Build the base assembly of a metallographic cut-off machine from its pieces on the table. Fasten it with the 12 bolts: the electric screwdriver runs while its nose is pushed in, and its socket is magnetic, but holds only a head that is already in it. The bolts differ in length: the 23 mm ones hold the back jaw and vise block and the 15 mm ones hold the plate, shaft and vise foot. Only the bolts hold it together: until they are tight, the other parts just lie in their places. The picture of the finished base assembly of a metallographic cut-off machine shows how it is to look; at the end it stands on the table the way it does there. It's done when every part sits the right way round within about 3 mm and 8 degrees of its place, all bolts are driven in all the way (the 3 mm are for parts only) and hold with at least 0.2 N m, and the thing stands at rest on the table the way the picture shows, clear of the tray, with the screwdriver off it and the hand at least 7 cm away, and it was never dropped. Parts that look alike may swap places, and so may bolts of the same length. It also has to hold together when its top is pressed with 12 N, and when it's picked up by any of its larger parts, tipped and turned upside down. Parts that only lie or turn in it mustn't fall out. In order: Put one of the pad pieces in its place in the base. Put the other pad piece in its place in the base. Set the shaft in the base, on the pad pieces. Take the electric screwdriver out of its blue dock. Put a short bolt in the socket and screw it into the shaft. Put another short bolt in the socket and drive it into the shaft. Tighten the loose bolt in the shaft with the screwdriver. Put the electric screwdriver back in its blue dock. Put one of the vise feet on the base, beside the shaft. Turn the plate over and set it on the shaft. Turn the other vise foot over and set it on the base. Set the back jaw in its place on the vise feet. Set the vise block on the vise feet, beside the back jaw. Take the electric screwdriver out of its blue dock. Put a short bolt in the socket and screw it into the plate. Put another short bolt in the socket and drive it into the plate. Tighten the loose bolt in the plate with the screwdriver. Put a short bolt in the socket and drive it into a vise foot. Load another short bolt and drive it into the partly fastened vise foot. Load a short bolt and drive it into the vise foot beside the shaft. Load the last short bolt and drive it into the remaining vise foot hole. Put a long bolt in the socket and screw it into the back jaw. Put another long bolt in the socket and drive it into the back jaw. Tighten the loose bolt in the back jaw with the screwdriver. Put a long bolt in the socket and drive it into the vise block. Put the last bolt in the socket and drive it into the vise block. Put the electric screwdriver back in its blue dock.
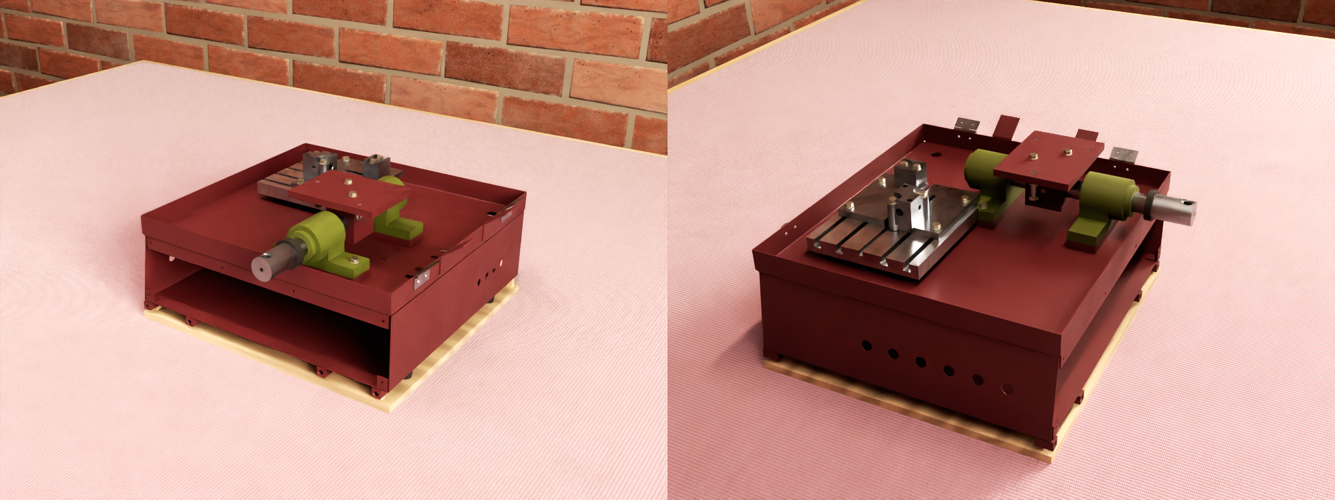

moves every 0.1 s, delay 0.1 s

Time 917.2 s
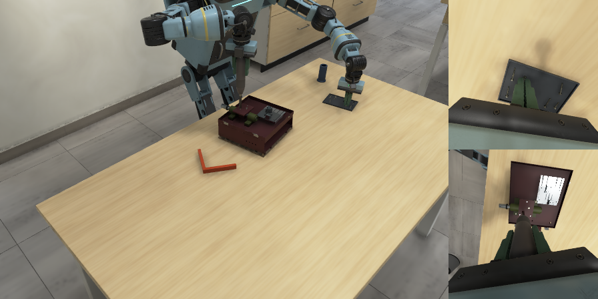C539 R513684594501600500596499473036e437637587 L645757653499600499411500545002e618675720

hold
hold
hold
R500502500
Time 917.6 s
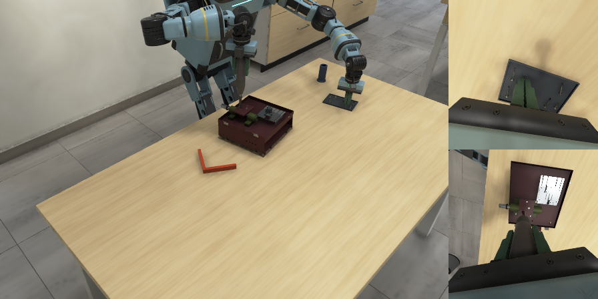C539 R513684594500600500596499473036e437637587 L645757653499600499411500545002e618675720

R500503500
hold
hold
hold
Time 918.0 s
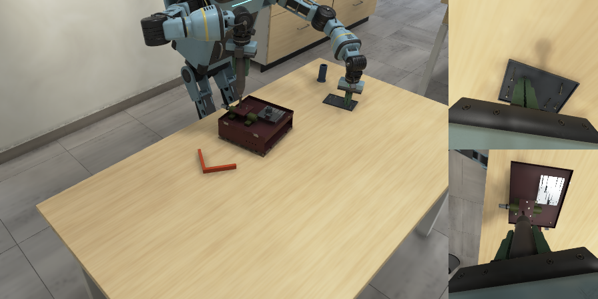C539 R513684594500600500596499473036e437637587 L645756653499600499411500545002e618675720

hold
hold
hold
hold
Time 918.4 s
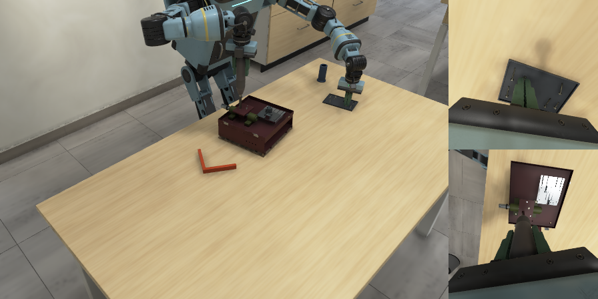C539 R513684594500600500596500473036e437637587 L645757653499600499411500545002e618675720

hold
hold
hold
hold
